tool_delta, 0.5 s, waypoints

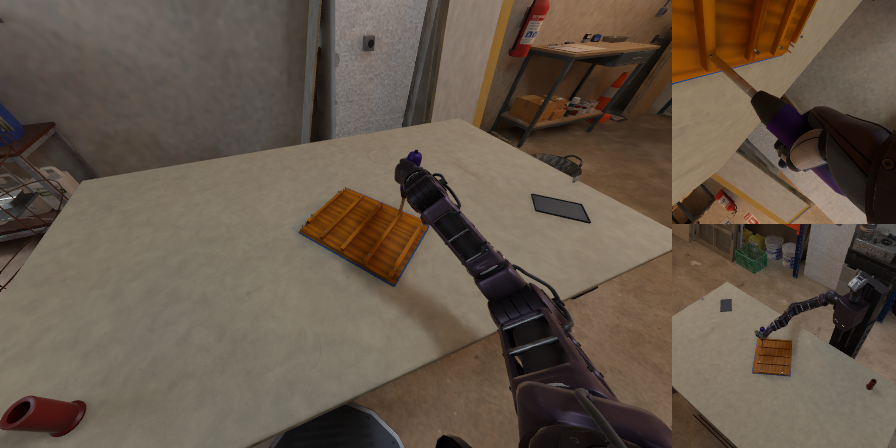R 225 352 551, 66 18 73, -75 21 63, 0, tips 13 44 99, 19 46 102, 4 29 99, -10 41 102, -22 38 90. Base. Head -5 45. Camera 513, 0 71 70, 100 0 0

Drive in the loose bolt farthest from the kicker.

R504501501500500499500t507519489i498482490m500499499r500500500l501498499 B500500500
